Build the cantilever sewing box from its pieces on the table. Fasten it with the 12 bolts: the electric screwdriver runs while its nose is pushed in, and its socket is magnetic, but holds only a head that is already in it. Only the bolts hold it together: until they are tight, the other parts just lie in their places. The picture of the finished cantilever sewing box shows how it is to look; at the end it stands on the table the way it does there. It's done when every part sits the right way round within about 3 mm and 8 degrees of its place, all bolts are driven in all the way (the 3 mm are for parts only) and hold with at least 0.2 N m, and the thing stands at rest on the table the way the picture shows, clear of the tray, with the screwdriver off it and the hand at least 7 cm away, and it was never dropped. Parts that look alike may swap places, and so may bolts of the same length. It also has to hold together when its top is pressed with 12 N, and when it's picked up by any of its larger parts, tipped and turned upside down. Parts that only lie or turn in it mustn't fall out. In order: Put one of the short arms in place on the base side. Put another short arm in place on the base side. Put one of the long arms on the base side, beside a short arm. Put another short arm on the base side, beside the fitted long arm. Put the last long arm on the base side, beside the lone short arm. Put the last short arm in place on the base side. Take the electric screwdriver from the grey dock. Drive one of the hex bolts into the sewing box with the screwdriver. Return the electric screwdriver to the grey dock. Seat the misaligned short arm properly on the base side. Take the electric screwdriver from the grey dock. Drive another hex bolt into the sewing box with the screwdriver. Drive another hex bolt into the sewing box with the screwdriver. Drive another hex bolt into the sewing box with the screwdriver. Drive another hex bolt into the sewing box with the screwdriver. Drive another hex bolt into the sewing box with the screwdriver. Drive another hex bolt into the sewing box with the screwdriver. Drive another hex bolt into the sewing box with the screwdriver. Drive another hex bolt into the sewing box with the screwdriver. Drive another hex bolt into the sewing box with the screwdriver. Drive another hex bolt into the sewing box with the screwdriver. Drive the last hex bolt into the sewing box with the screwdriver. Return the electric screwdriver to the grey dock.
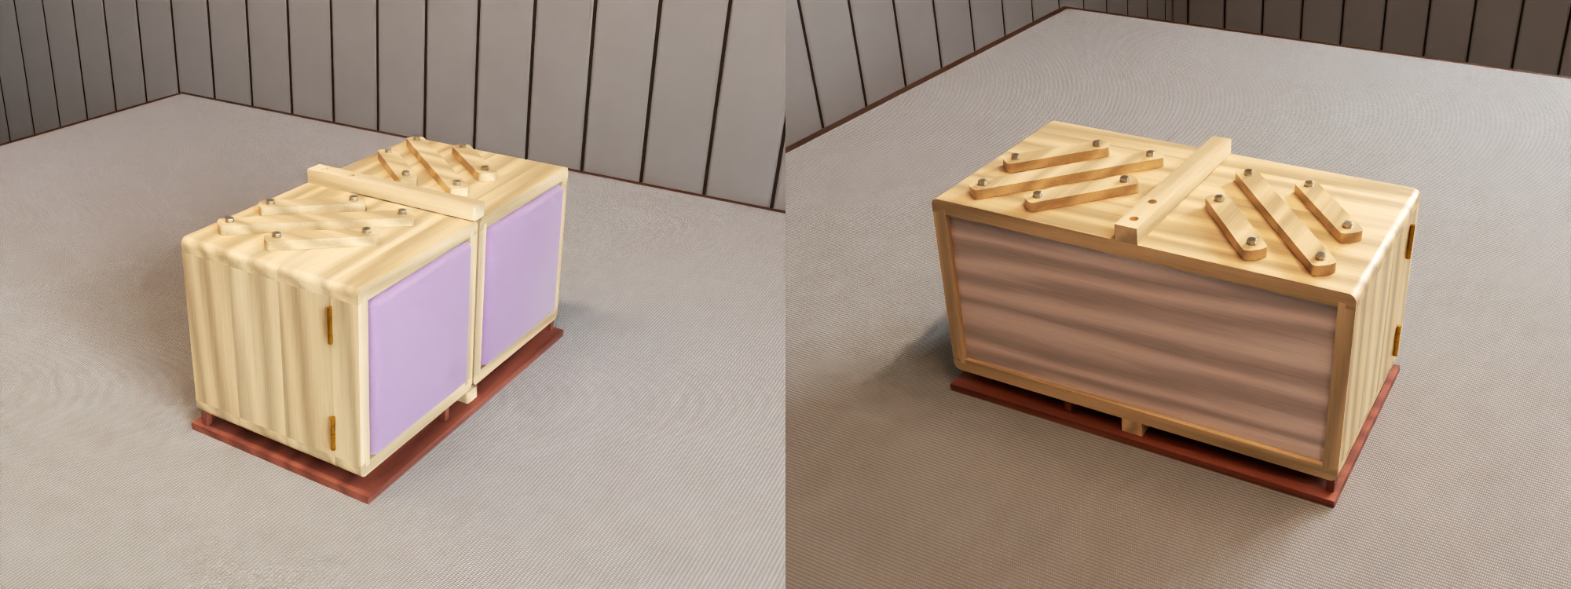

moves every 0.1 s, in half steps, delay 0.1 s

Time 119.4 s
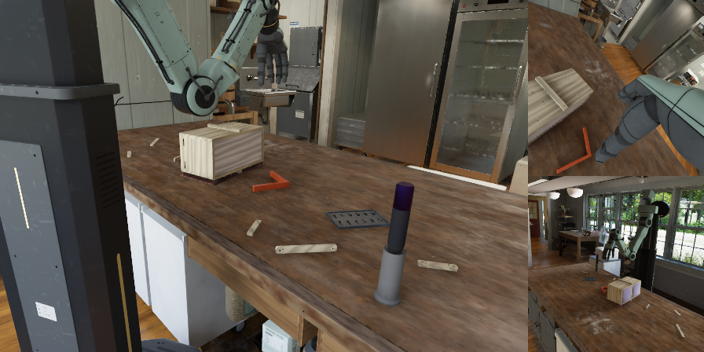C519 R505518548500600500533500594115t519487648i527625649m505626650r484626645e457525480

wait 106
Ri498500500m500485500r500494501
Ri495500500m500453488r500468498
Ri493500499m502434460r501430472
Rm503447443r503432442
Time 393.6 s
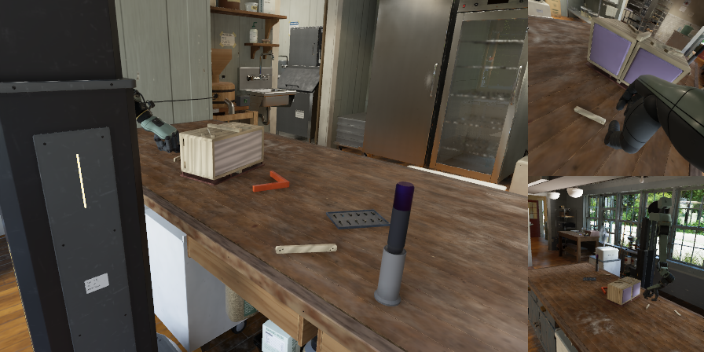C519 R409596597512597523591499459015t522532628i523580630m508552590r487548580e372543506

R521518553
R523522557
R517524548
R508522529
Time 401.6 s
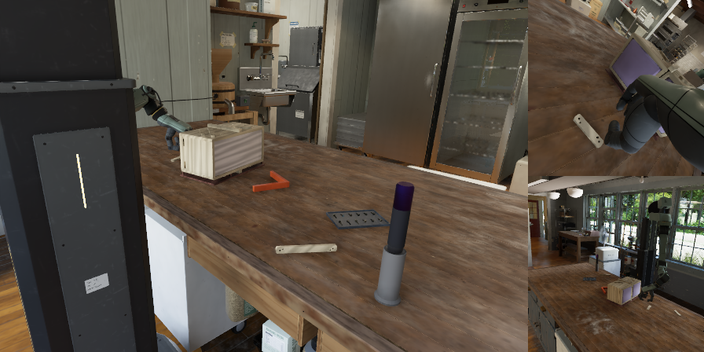C519 R420596602506600498600493494015t522532628i523580630m508552590r487548580e377537516

R538502512481472493500
R536500513481472493500
R538498514480474490500
R538500514480474490500
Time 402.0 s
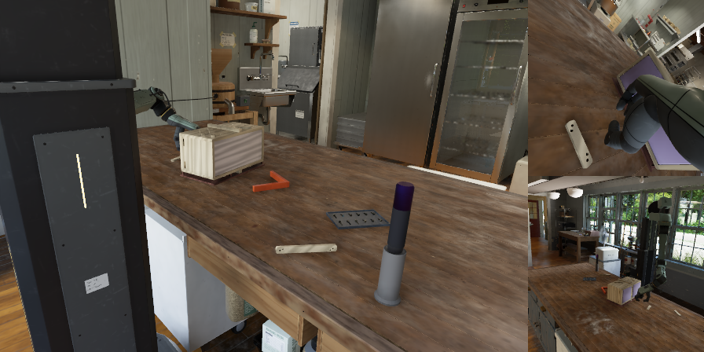C519 R429596604513598483598490516015t522532628i523580630m508552590r487548580e380533520

R539502513481472488500
R538502512482472487500
R536504511482472487500
R536506511485474486500
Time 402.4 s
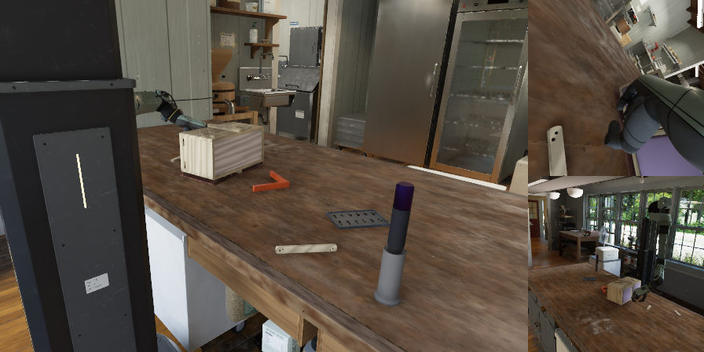C519 R438596607526593472591486538015t522532628i523580630m508552590r487548580e383530524

R534510510486476484500
R525510506489482488500
R516506505494488494500
R507502504499494497500
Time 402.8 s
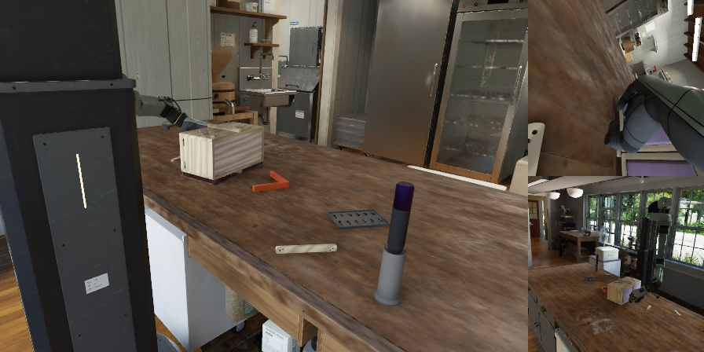C519 R446598609540586467582484555015t522532628i523580630m508552590r487548580e385527527

R502500501501498498500
hold
hold
hold
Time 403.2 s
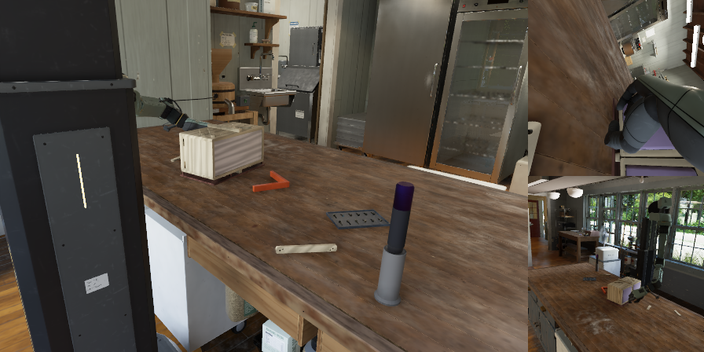C519 R447598609542585468580483558015t522532628i523580630m508552590r487548580e385527527

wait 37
R498500499
R492500497504506505500
R480498497509514508500
R472496496514520511500
R464498494515524514500
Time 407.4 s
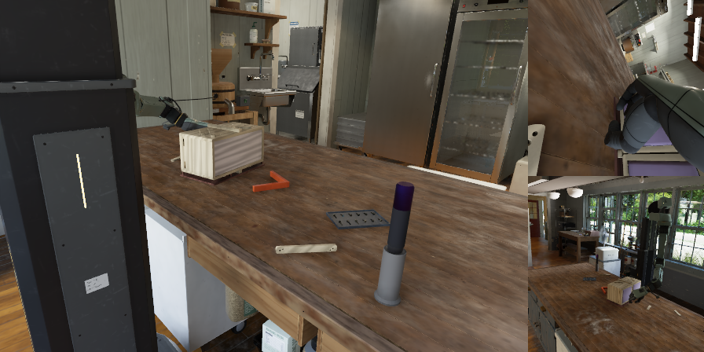C519 R445598609538587469583483553015t522532628i523580630m508552590r487548580e385528526

R462498493517526515500
R464496494518528513500
R466498493519528512500
R466498493519526512500
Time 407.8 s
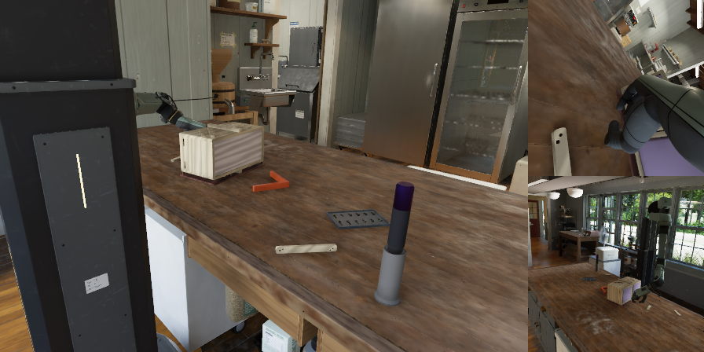C519 R436598608522594475593486533015t522532628i523580630m508552590r487548580e383529525

R465498492519526512500
R464498494520526510500
R465498492519526507500
R465498492520526505500
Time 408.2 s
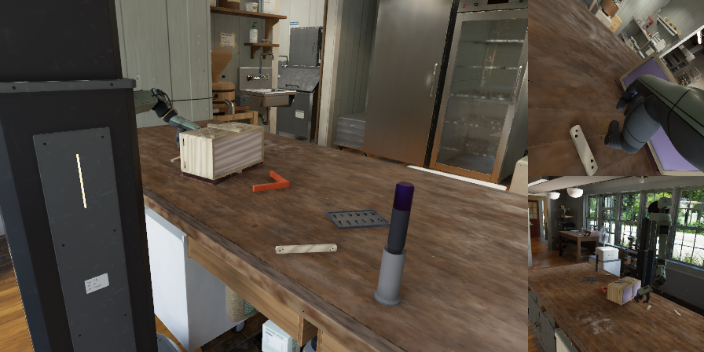C519 R428597607511599488599491512015t522532628i523580630m508552590r487548580e380532522

R465500492521526504500
R466500493521526504500
R468502492521528504500
R465504492521528501500
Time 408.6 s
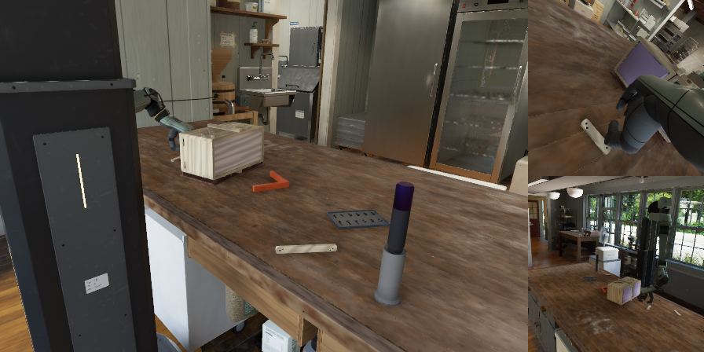C519 R420597606507600503599494490015t522532628i523580630m508552590r487548580e377535518

R460508492521526501500
R460516492521526501500
R468526494517522499500
R479536496511516497500
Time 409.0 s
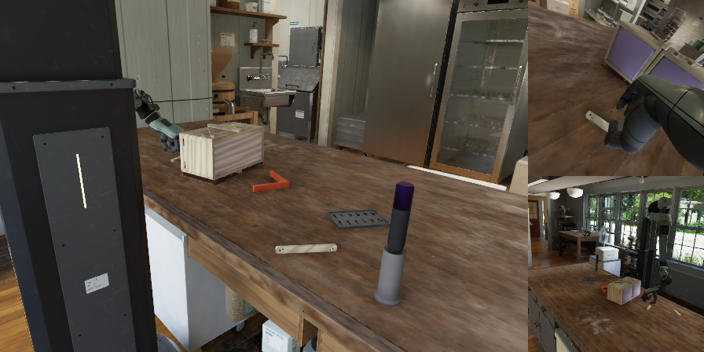C519 R412599605508598518595498469015t522532628i523580630m508552590r487548580e373538515

R488534497507508500500
R497524498
R501516498500500500500
R500510500
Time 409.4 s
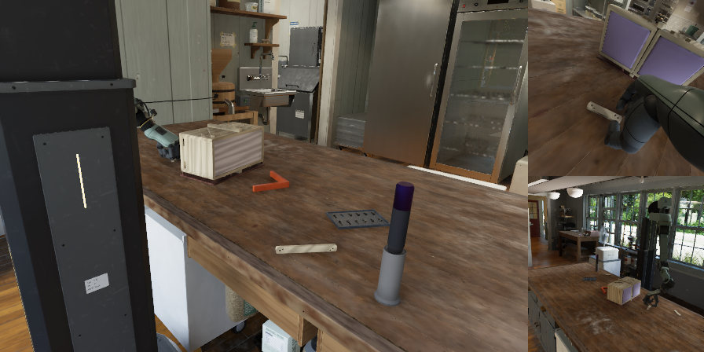C519 R409606605511597524592499462015t522532628i523580630m508552590r487548580e372538514

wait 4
Rt500499501
hold
hold
Rt499499501
hold
hold
Rt499499501
hold
hold
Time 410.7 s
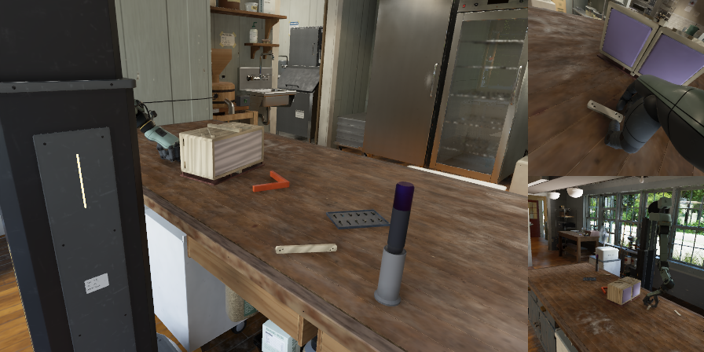C519 R409607605511597524592499462014t522533629i523580630m508552590r487548580e372538515

hold
Rt499498501
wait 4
Rt500499501
Rt500503500i500496500
Rt500504500
R500502500t500504500i501495500
R500500500i501495500
Rt500502500
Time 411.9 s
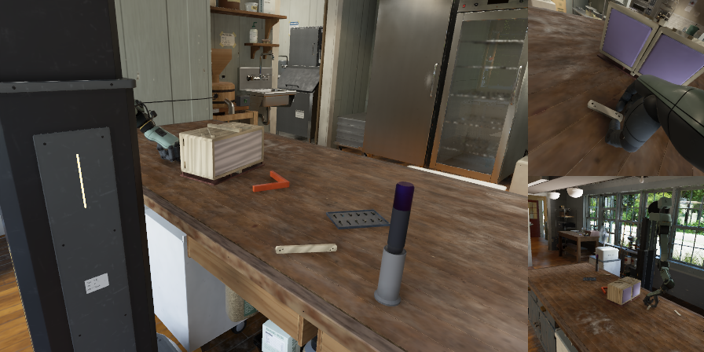C519 R409607605511597524592499462009t522536628i524576630m508552590r487548580e372538515

Rt500502500i500495500
Rt500502500i500496500
Rt499503500i500495500
Rt500503500i500500501
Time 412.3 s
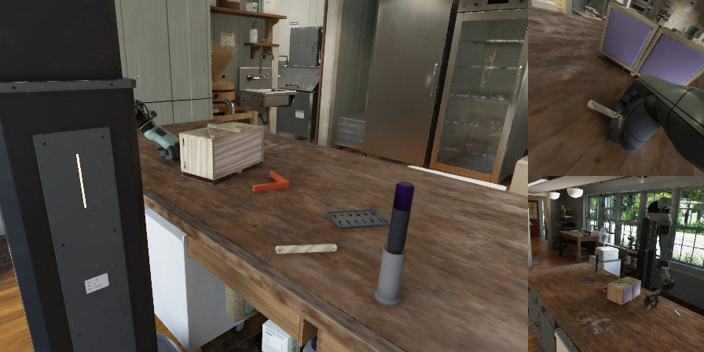C519 R409607605511597523592499462004t523538628i524570631m508552590r487548580e372538515

Rt500500499i500499499m500500499r500500499
Rt500501499i500498498m500500496r500500497
Rt500500499r500500496
Rt500503499i500496499m500500496
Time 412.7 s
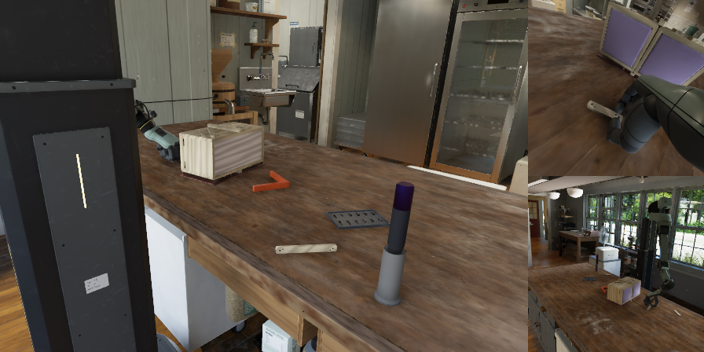C519 R409607605511597523592499462003t522539628i524570630m508553587r487548578e372538515

Rm500500496r500500497
R500498500m500500496r500500497
R500496500m500500496r500501497
R500488500
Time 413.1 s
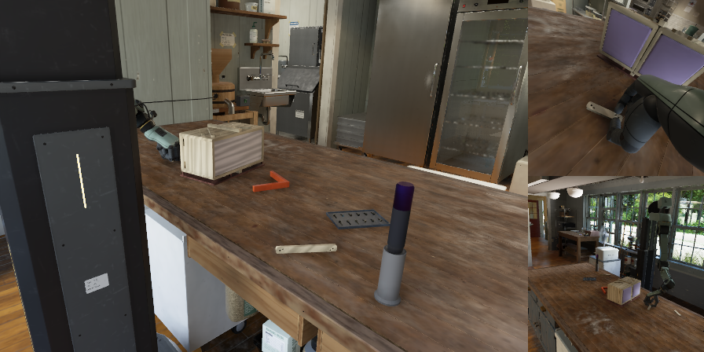C519 R409607605511597523592499462003t522539628i524569631m508553582r487549574e372538515

R500480500r500501498
R500478500
R500480500
R500488500t501503499
